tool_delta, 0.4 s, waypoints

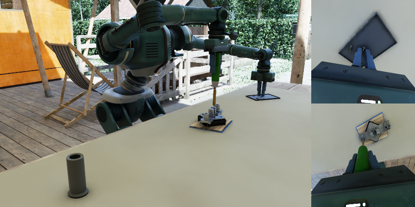R 239 170 1135, 0 100 -1, -67 -1 -74, 32. L 563 357 1480, 0 100 0, 74 0 -67, 11. Base. Camera 379, 0 26 96, 100 1 0

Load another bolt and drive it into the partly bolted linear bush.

R499500503500500500468 L500500507 B500500500
